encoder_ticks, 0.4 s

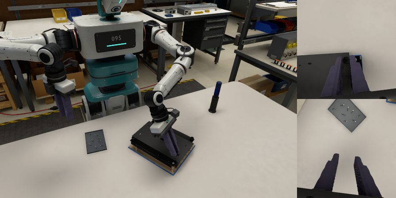R joints 116 68 -106 120 -78 92 -66, 378 -302 260, 0 -1 -100, 89 46 0, 34. L joints 83 8 -102 69 -119 79 -81, 609 80 102, 38 24 -90, 53 -85 0, 16. Torso joints 386. Base. Camera 1088 -300 782, -73 38 -57, 44 90 2
3362,2818,843,3411,1159,3095,1296,34,2992,2140,888,2830,697,2944,1132,16,386,0,0,2048

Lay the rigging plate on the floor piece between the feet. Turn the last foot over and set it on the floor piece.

3362,2818,843,3412,1159,3095,1297,34,2978,2132,880,2805,685,2880,1048,0,386,0,0,2048
